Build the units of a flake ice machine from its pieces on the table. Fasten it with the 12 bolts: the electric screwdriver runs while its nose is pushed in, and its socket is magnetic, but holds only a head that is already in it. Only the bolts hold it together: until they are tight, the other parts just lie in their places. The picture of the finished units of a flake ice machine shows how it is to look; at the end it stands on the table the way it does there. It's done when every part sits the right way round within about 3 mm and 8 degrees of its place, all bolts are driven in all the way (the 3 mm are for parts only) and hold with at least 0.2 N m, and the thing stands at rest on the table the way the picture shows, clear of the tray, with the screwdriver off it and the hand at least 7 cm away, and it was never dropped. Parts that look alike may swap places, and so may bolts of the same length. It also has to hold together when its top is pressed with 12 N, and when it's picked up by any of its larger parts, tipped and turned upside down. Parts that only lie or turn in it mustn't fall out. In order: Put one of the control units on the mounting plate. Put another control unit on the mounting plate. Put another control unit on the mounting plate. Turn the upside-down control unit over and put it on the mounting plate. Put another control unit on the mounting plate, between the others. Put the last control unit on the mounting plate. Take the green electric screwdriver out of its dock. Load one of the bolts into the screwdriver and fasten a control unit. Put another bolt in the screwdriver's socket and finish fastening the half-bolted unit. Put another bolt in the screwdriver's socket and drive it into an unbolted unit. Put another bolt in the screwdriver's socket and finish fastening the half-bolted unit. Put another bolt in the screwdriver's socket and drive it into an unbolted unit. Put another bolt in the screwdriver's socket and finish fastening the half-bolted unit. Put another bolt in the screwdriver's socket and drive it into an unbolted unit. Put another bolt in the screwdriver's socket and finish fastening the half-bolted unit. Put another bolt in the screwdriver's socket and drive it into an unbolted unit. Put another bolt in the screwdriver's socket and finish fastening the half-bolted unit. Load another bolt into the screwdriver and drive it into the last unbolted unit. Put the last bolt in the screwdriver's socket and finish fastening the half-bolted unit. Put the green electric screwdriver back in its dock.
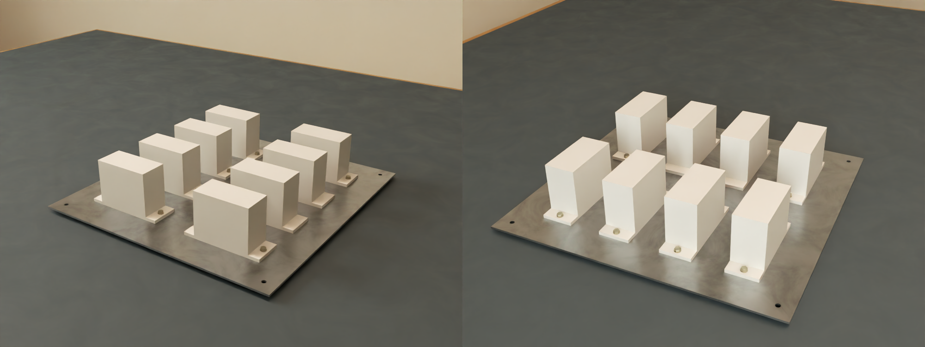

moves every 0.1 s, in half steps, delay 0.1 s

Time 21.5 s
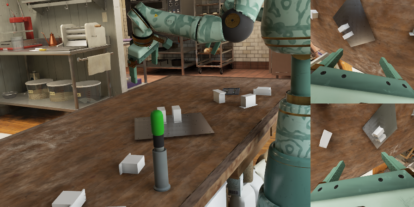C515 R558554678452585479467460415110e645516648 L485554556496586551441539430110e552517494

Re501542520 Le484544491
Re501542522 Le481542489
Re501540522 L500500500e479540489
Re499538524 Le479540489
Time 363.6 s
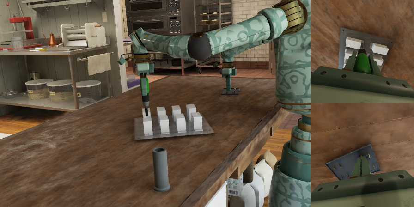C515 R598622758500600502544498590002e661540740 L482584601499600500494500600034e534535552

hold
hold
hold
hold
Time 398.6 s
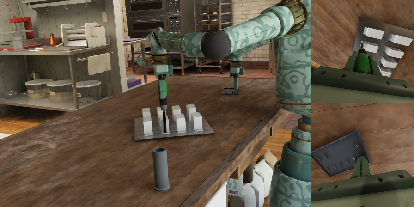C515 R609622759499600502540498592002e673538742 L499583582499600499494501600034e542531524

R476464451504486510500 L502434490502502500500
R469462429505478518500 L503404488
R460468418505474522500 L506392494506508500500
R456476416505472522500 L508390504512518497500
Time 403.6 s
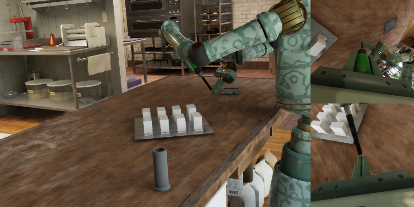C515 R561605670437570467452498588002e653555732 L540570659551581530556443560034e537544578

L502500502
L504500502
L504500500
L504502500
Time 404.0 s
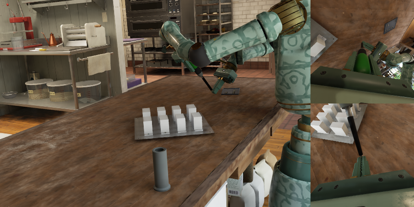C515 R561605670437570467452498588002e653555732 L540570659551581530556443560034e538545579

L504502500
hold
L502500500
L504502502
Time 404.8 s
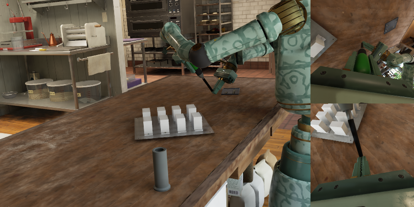C515 R562605670437570467452498588002e653555732 L541571659551581529556443560034e538545579

hold
R502498500
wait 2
L504502502
L506506504
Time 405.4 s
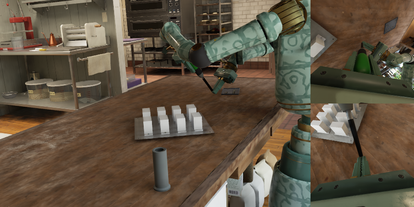C515 R562605670437570467452498588002e653555732 L541571659551581530556443560034e538546579

L508508504
L506508504
L506506504
hold
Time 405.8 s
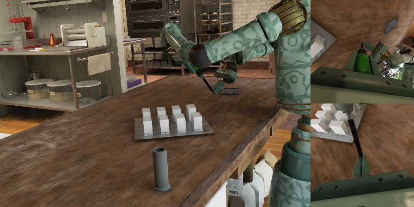C515 R562605671437571468453498588002e654555732 L541572660551581529556443560034e538546579

L506502502
hold
L502498498
L500496498
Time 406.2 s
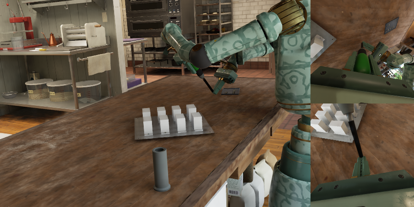C515 R562605671437571468453498588001e654555732 L542572660551581529556443560034e538546580

L500494498
L500494498
L500494498
hold
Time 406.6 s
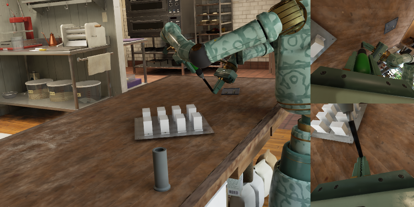C515 R562605670437570467453498588002e653555732 L541571660551581529556443560034e538546579

hold
hold
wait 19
R500500500500500500515
R500500500500500500512 L500498498
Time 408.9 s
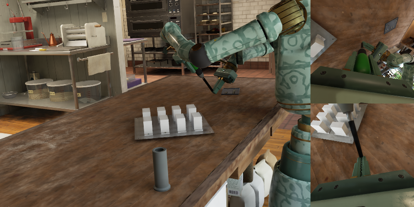C515 R562605670437570467452498588004e653555732 L541571660551581529556443560034e538546579

L498498498
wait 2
L502496500
hold
L500494500
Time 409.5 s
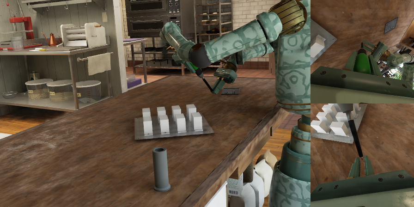C515 R562605670437570467452498588014e653555732 L541571660551581530556443560034e538546579

R508492504 L494484496
R521478515 L484468491
R530472537502506496500 L471456477498496502500
R537480562506514492500 L460450464494486508500
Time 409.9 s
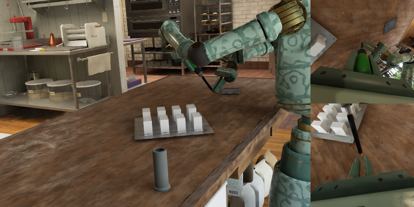C515 R563603672437570467453498588014e655554733 L539568659551581530556443560034e537543579

R538488580509522486500 L454454452493478514500
R536494586511530483500 L451464448489474517500
R534500588511532481496 L449476446487472517500
R534504590511532479500 L449484444485470517500
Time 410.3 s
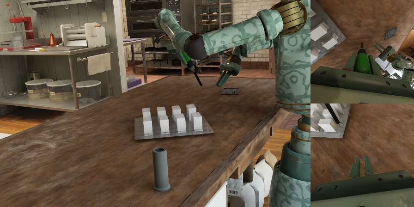C515 R571600687439577481466497594014e664547738 L530559650539587531552452571034e533536570

R534506588509532478500 L451488442485470515500
R532506587509532478500 L451488442485470515500
R530508587507532478500 L451492440483470513500
R530512587505532478500 L451496440483470513500
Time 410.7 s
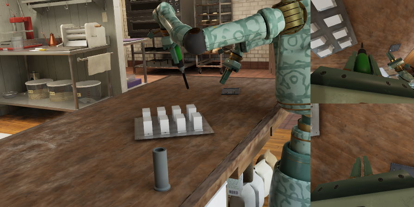C515 R579601708451587501491493599009e670540741 L517557636519594527537468587034e532529558

R532512587505532478500 L455504440480470511500
R536510586505532478500 L461510438480470511500
R536510586503532478500 L463516436480470509500
R536512586501530478500 L463520438480468509500
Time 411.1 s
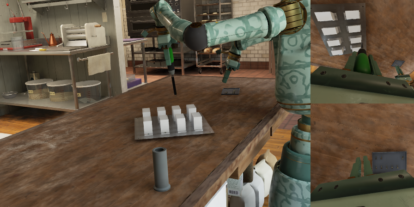C515 R586604727468594513513490599009e671537742 L508559623506599516518483597034e532526551

R534514586501530476500 L465526440480470507500
R536518586499532476500 L469536439480472505500
R536520584499532478500 L475546441484478503500
R536520580497530478500 L484558449492488502500
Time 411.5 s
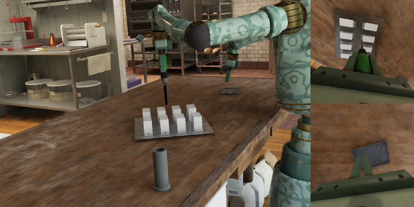C515 R593607743485597517531488594009e671536742 L501565612500600504499496600034e533525547

R533522570497528478500 L490556462
R527526559497524482500 L495546478
R518528547497518486500 L500530490
R512526531498512492500 L502512498
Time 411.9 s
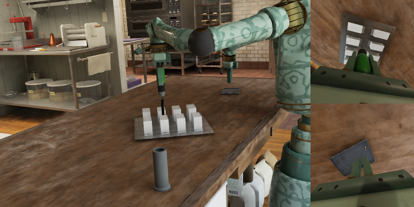C515 R600612758504599516548484586009e666536742 L498577604499600500494500600034e535531542

R507518518
R504508506
hold
hold
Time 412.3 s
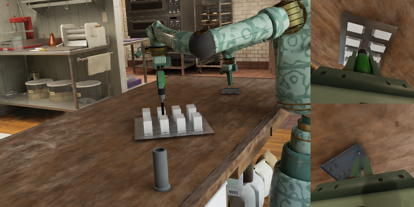C515 R601616763508599514552484584009e664538741 L498579604499600500494500600034e535532542

hold
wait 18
L500498498
L500500494
L500500492
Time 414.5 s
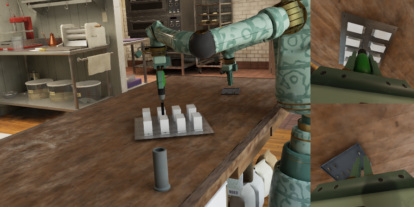C515 R601616763508599514552484584009e664538741 L498579603499600500494500600034e535532542

L500500492
L500500494
hold
hold
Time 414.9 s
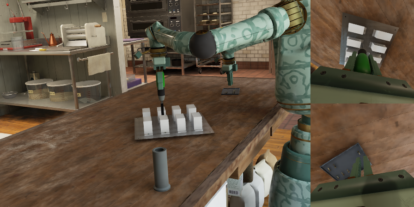C515 R601616763508599514552484584009e664538741 L498579602499600500494500600034e536532541

L502498500
L502500500
hold
L502500500
hold
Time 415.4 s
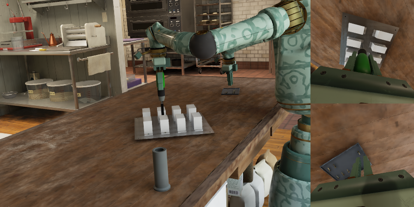C515 R601616763508599514552484584009e664538741 L498580602499600500494500600034e536532541

hold
hold
L502500500
hold
L502500500
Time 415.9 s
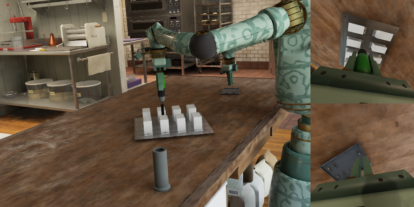C515 R601616763508599514552484584009e664538741 L498580602499600500494500600034e536533541

L502502500
hold
L502502500
hold
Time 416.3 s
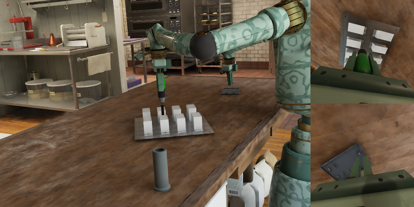C515 R601616763508599514552484584009e664538741 L498581602499600500494500600034e536533541

L502502498
hold
L502502500
L502498500
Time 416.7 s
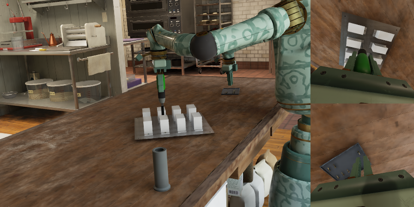C515 R601616763508599514552484584009e664538741 L498582602498600500494500600034e536533540

hold
hold
hold
hold
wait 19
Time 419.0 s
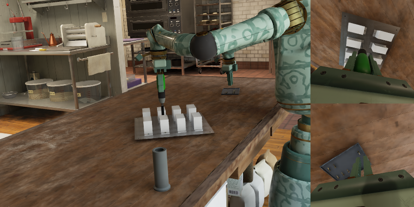C515 R601616763508599514552484584009e664538741 L498582602498600500494500600034e536533540

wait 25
L500502500
L500504500
L502508500
hold
hold
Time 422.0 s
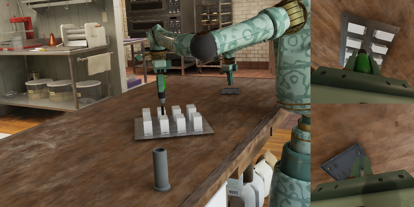C515 R602616763508599514552484584009e664538741 L498582602498600500494500600034e536534541

L500506500
hold
hold
L502506500
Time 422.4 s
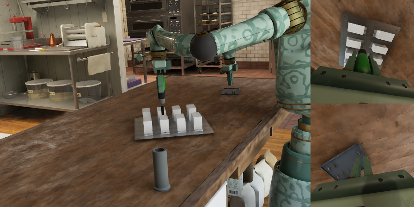C515 R602616763508599514552484584009e664538741 L498582602499600500494500600034e536534541

hold
hold
L502508498
hold
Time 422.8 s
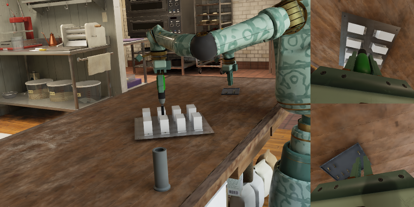C515 R602616763508599514552484584009e664538741 L498582602498600500494500600034e536534541

hold
L500508500
hold
L502508500
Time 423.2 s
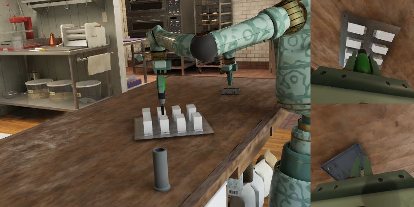C515 R602616763508599514552484584009e664538741 L498583602498600500494500600034e536534541

hold
R498502500500496500500
R494506500500490500500 L500508500
R494508500500486500500 L500510500
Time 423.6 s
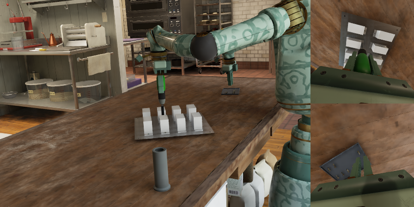C515 R601616763508599515550484585009e663539741 L498583602498600500494500600034e536534541

R496510500500486500500
R496510498500488500500
R496510498500490500500
R498510498
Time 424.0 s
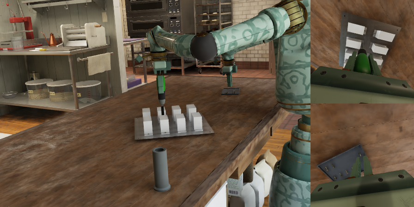C515 R600618763506599515542484589009e663540741 L498583602499600500494500600034e536534541

R500510498500498500500
R502508500 L502510500
R502506500
R500504500
